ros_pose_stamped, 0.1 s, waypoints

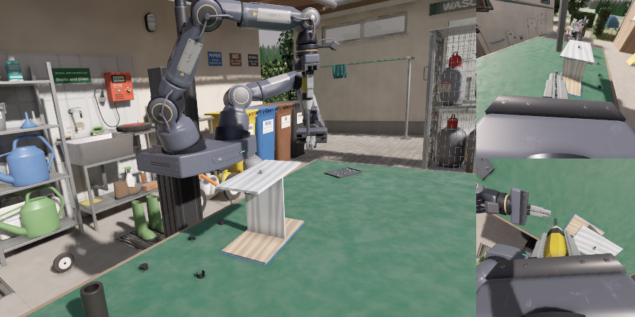R 474 52 397, 0 0 -100, 65 -76 0, 33. L 463 84 218, 34 -92 -20, -94 -35 0, 2. Base. Camera 929 -908 436, -61 76 -23, 79 61 -7
right_pose: {position: {x: 0.4742, y: 0.0525, z: 0.3967}, orientation: {x: 0.939, y: 0.344, z: -0.002, w: 0.000}}
right_gripper: {position: 0.0327}
left_pose: {position: {x: 0.4626, y: 0.0842, z: 0.2179}, orientation: {x: 0.635, y: -0.442, z: 0.521, w: 0.361}}
left_gripper: {position: 0.0019}
base: {forward: 0.0000, left: 0.0000, turn_left: 0.000}

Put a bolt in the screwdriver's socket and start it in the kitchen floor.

right_pose: {position: {x: 0.4747, y: 0.0523, z: 0.3879}, orientation: {x: 0.939, y: 0.343, z: -0.001, w: -0.001}}
right_gripper: {position: 0.0000}
left_pose: {position: {x: 0.4646, y: 0.0781, z: 0.2251}, orientation: {x: 0.635, y: -0.443, z: 0.521, w: 0.360}}
left_gripper: {position: 0.0000}
base: {forward: 0.0001, left: 0.0007, turn_left: 0.000}
